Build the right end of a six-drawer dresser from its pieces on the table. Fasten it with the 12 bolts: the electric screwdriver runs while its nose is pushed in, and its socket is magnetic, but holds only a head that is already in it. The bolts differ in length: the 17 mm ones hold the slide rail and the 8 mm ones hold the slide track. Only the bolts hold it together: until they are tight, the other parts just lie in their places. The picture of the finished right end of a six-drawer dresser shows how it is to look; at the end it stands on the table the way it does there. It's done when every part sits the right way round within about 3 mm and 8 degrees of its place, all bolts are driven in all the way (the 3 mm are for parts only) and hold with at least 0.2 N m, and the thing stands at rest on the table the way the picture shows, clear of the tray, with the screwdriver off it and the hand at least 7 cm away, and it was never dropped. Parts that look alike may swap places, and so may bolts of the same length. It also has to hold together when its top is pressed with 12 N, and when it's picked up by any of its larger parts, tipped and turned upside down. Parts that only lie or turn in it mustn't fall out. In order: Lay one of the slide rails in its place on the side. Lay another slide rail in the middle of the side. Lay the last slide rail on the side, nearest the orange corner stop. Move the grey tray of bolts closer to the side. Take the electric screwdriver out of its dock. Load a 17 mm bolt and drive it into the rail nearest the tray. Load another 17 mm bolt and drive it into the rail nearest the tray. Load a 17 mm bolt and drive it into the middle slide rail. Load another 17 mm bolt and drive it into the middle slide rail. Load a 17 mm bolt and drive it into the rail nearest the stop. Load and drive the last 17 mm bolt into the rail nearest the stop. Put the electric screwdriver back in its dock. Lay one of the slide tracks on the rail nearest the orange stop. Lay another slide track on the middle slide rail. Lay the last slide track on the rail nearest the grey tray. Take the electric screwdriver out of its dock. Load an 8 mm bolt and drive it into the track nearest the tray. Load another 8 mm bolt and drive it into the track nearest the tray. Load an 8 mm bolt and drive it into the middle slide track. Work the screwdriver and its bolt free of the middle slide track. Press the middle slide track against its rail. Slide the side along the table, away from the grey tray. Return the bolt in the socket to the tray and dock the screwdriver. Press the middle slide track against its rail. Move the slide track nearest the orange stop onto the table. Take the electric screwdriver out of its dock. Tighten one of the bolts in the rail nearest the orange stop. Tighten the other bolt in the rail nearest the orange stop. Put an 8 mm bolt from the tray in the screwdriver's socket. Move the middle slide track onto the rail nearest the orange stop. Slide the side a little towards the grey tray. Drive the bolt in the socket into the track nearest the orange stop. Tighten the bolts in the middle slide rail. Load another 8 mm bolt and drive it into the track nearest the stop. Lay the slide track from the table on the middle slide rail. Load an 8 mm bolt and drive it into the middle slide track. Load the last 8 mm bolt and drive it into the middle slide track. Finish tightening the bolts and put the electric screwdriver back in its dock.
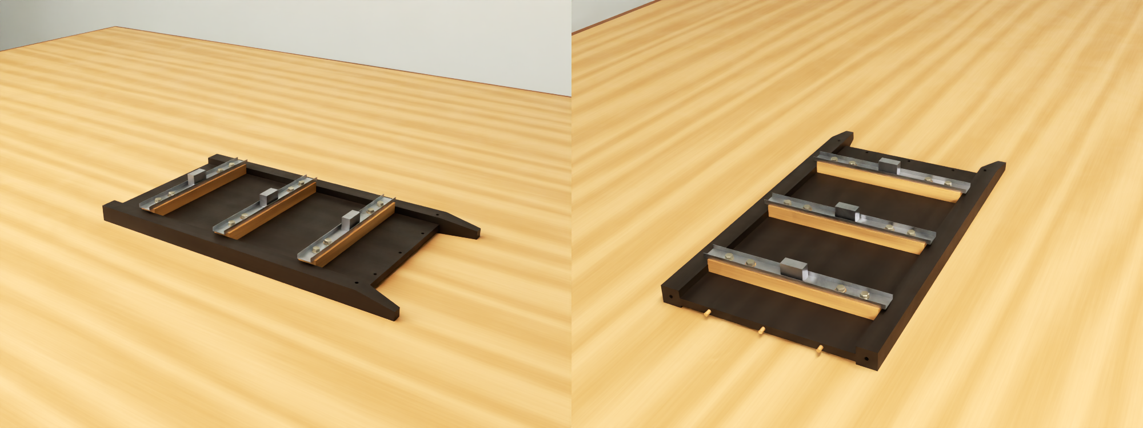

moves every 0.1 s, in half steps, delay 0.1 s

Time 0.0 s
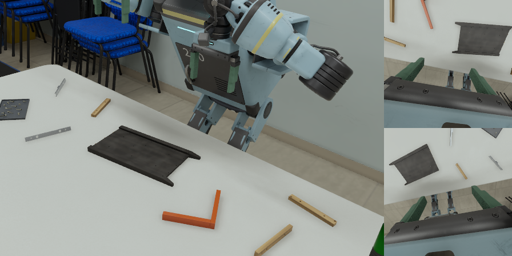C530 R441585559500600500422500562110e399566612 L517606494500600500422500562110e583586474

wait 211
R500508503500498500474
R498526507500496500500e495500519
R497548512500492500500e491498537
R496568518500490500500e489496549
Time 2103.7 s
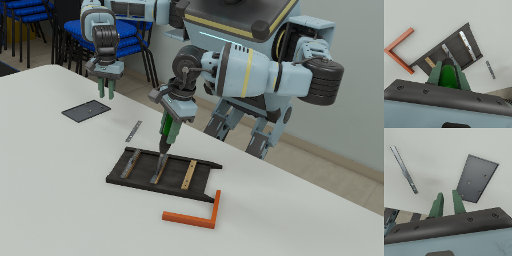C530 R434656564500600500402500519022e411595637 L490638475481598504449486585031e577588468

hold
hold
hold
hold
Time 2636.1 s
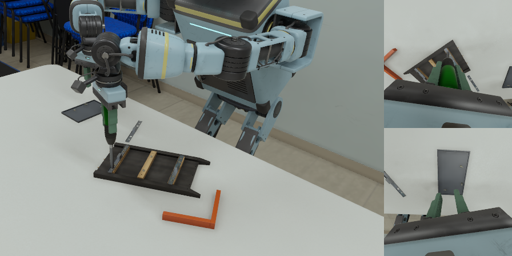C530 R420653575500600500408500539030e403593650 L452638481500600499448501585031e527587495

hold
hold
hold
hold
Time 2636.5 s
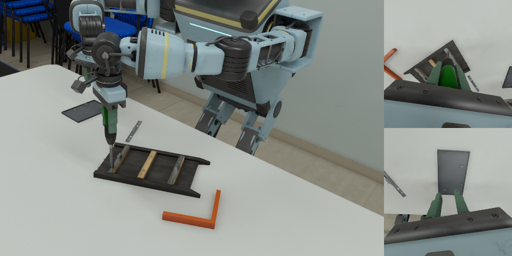C530 R420653575500600500408500539030e403593650 L452638481500600499448501585031e527587495

hold
hold
hold
hold
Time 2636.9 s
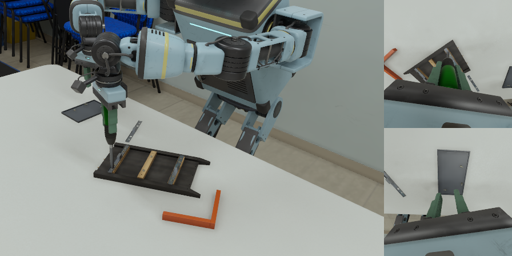C530 R420653575500600500408500539030e403593650 L452638481500600499448501585031e527587495

hold
hold
hold
hold
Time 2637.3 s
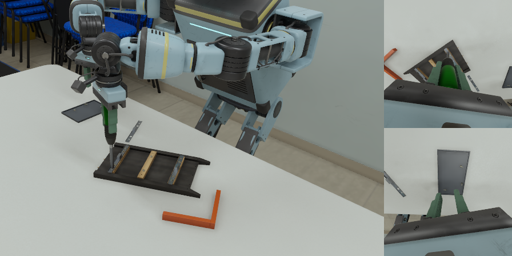C530 R420653575500600500408500539030e403593650 L452638481500600499448501585031e527587495

hold
hold
hold
hold
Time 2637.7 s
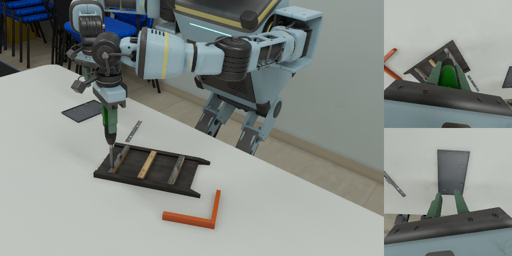C530 R420653575500600500408500539030e403593650 L452638481500600499448501585031e527587495

hold
L498508501
L500510500
L500510500
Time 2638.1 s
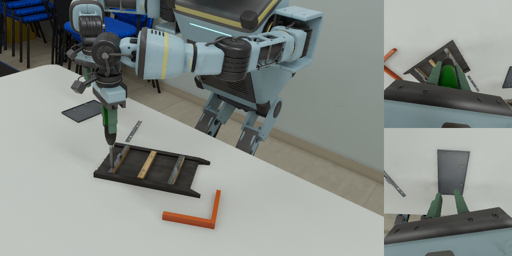C530 R421653575500600500408500539030e403593650 L452638481501600499448501585031e527588495

L500510500
L500510500503500500500
hold
L498508501
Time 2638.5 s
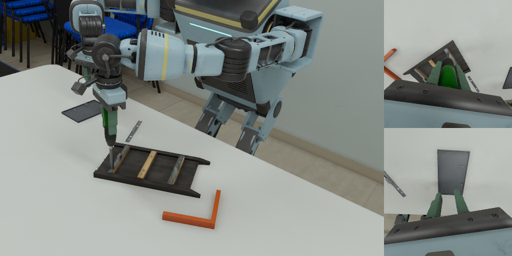C530 R420653575500600500408500539030e403593650 L452639481500600500447500585031e527588495

hold
hold
hold
L498508501
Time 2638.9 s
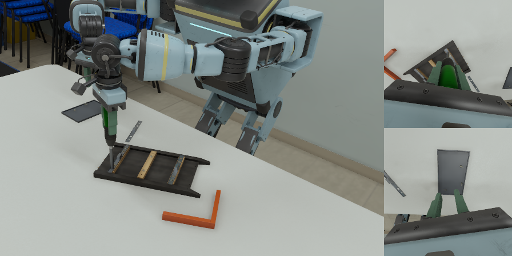C530 R421653575500600500408500539030e403593650 L452639481500600499448501585031e527588495

L498510501
hold
hold
hold
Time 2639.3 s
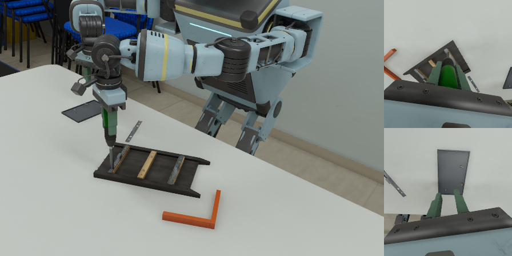C530 R421653575500600500408500539030e403593650 L452639481500600500448501585031e527588495

hold
hold
L498508501
L498504501
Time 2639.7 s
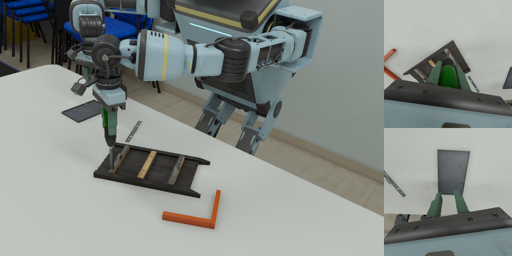C530 R421653575500600500408500539030e403593650 L452639481500600500448501585031e527588495

L498500501
L498498501
L498498501
hold
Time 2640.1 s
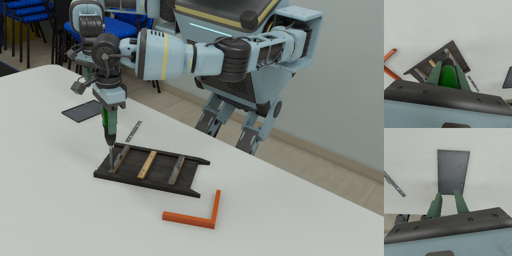C530 R420653575500600500408500539030e403593650 L452638481501600500448501585031e527588495

hold
hold
hold
hold
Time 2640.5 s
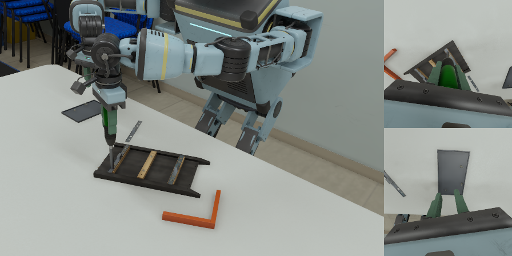C530 R420653575500600500408500539030e403593650 L452638481501600500448501585031e527588495

hold
hold
hold
hold
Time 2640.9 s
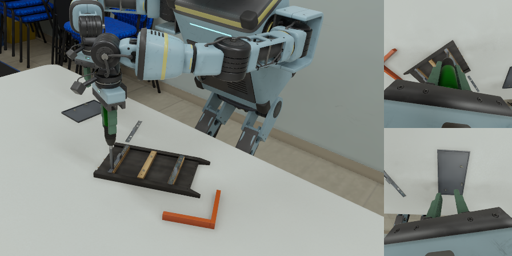C530 R420653575500600500408500539030e403593650 L452638481501600500448501585031e527588495

hold
hold
hold
hold
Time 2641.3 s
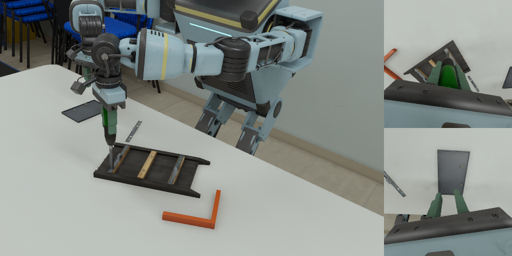C530 R420653575500600500408500539030e403593650 L452638481501600500448501585031e527588495

hold
hold
hold
hold
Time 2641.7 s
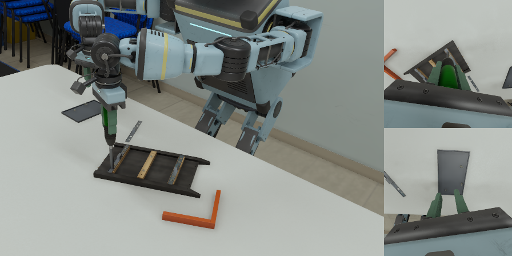C530 R420653575500600500408500539030e403593650 L452638481501600500448501585031e527588495

hold
hold
hold
hold
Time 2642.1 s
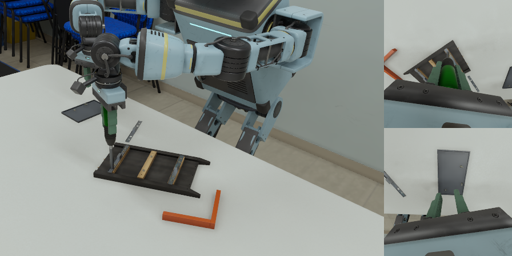C530 R420653575500600500408500539030e403593650 L452638481501600500448501585031e527588495

hold
hold
hold
hold
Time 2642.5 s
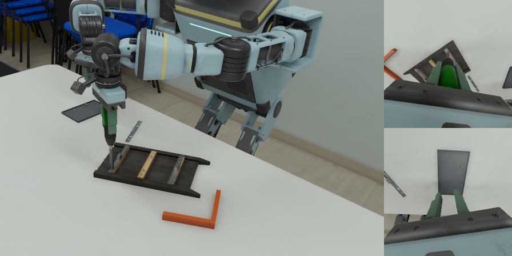C530 R420653575500600500408500539030e403593650 L452638481501600500448501585031e527588495

hold
hold
L498498501
L499498508494500502500
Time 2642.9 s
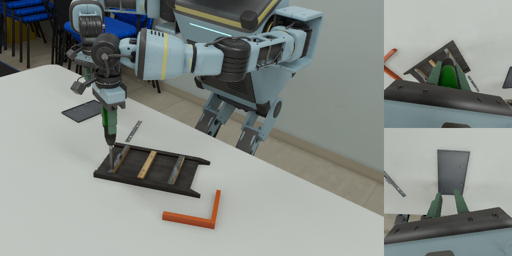C530 R420653575500600500408500539030e403593650 L452638481501600500448501585031e527588495

L501498517487500503500
L504500525479500506500
L506504531473500508500
L507506535472500509500e519486485
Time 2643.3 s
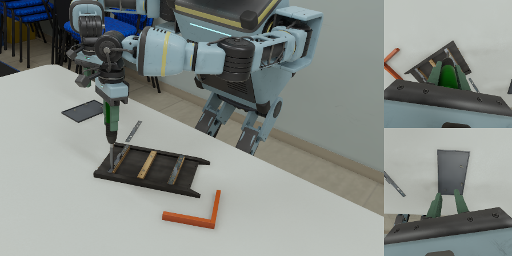C530 R420653575500600500408500539030e403593650 L452639485499599487448511585031e529587493

L505510536471500508500
L505512536471500508500
L507514535471502508500
L505512526478502507500
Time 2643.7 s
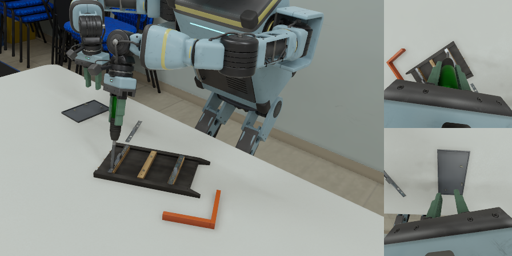C530 R420653575500600500408500539030e403592650 L454640493493593463447528580031e531584491

L502506519486500505500
L500500510494500502500
L498492504
L500482497503500500500
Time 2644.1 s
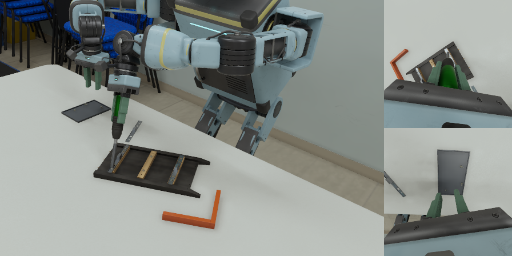C530 R420653575500600500408500539030e403592650 L454641496491588454446535577031e530584492

L499474496
L501476502510500497500
L502480516519500495500
L503474530532500493500
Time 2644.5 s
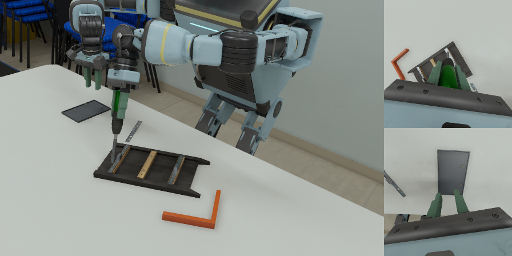C530 R420653575500600500408500539030e403592650 L454637496492591460446530579031e531582492

L505466539544500491500e502494499
L506464541547500492500
L508470539544500491500
L504494528531500494500
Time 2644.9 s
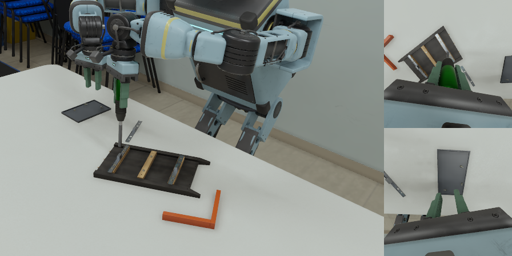C530 R420653575500600500408500539030e403593650 L456630505498599489448508585031e531582492

L500520513515500496500
L500522503
L500510500
hold
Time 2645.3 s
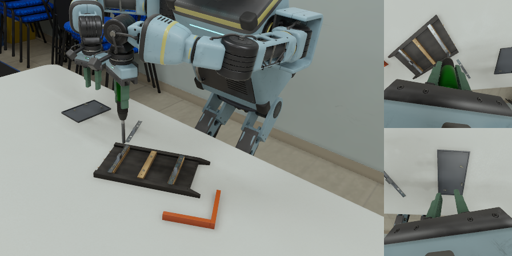C530 R420653575500600500408500539030e403593650 L456633507500600500448500585031e531585492

hold
hold
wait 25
L502500503
L511506507
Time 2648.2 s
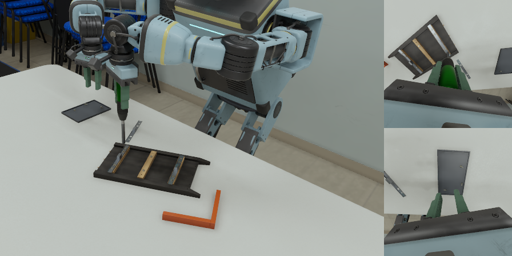C530 R420653575500600500408500539030e403593650 L456633507500600500448500585031e531585492

L515512509
L509514505
L501512502
L499508498
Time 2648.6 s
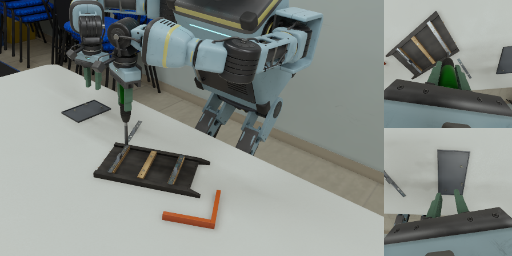C530 R420653575500600500408500539030e403593650 L458636509500600500448500585031e532587490

L500504500
hold
L502500499
hold
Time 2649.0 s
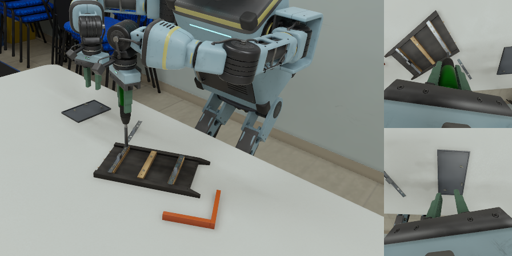C530 R420653575500600500408500539030e403593650 L458637508500600500448500585031e532588490

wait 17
L498500501
L497502500
L499502498
L502502499
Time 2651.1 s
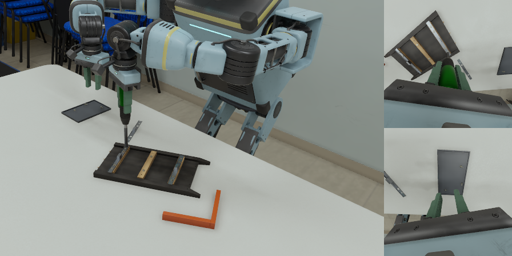C530 R420653575500600500408500539030e403593650 L458637508500600500448500585031e532588490

hold
L500500500
L498500501
hold
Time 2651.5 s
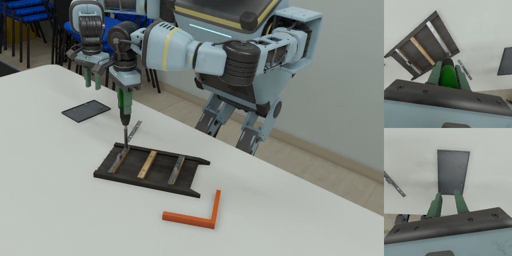C530 R420653575500600500408500539030e403593650 L458638508500600500448500585031e532588490

hold
hold
hold
hold
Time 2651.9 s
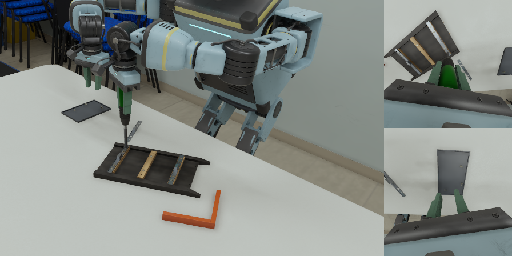C530 R420653575500600500408500539030e403593650 L458638508500600500448501585031e532588490

hold
L500502500
L499504498
hold
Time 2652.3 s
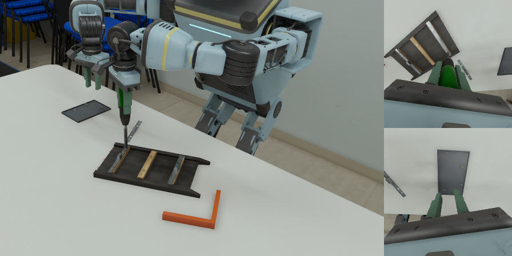C530 R420653575500600500408500539030e403593650 L458638508500600500448501585031e532588490

hold
hold
hold
hold
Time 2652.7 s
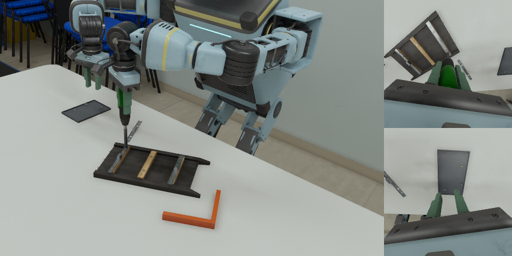C530 R420653575500600500408500539030e403593650 L457638508500600500448500585031e532588491

hold
hold
hold
hold
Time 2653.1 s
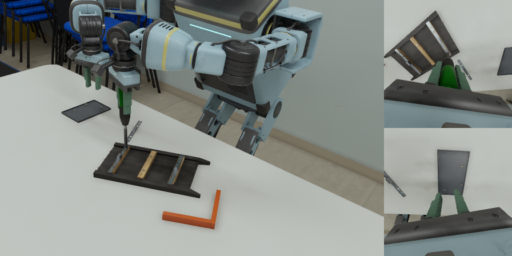C530 R420653575500600500408500539030e403593650 L457638508500600500448500585031e532588491

hold
hold
hold
hold
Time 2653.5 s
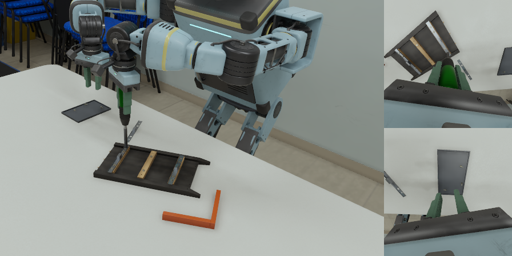C530 R420653575500600500408500539030e403593650 L457638508500600500448500585031e532588491

hold
hold
hold
hold
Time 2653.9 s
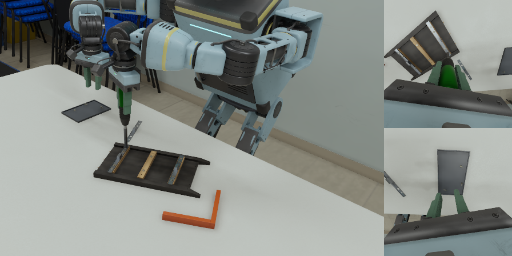C530 R420653575500600500408500539030e403593650 L457638508500600500448500585031e532588491

hold
hold
hold
hold
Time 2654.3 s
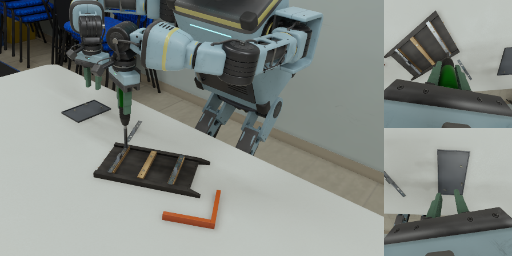C530 R420653575500600500408500539030e403593650 L457638508500600500448500585031e532588491

L500504500
L500508500
L500510500
L499510498
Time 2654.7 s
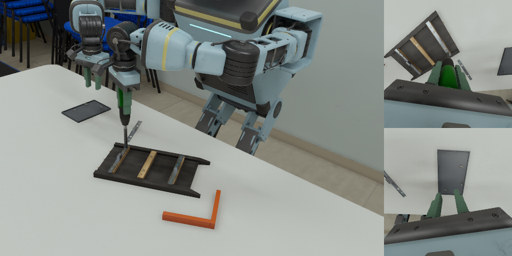C530 R420653575500600500408500539030e403593650 L457638508500600500448501585031e532588490

L499510498
L500510500
hold
L503512500
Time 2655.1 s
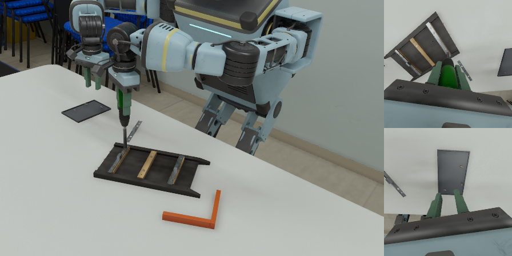C530 R420653575500600500408500539030e403593650 L457639508500600499448501585031e532589490

L501510502502500499500
hold
hold
L501508502
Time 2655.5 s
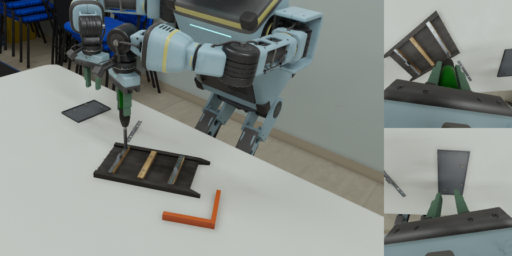C530 R420653575500600500408500539030e403593650 L457639508500600500447500585031e532589490

hold
L501510502
hold
hold
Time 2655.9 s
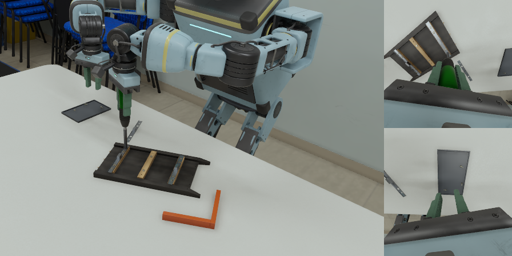C530 R420653575500600500408500539030e403593650 L457639508500600499447500585031e532589490

hold
hold
L501506502
L501504502
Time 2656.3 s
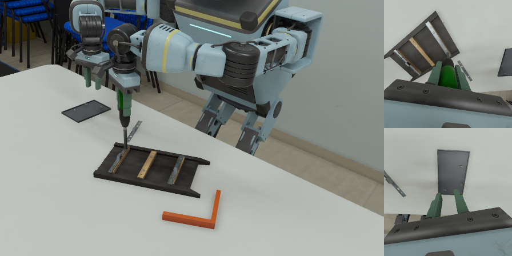C530 R420653575500600500408500539030e403593650 L457639508500600499448500585031e532589490

L501502502
L501498502
hold
hold
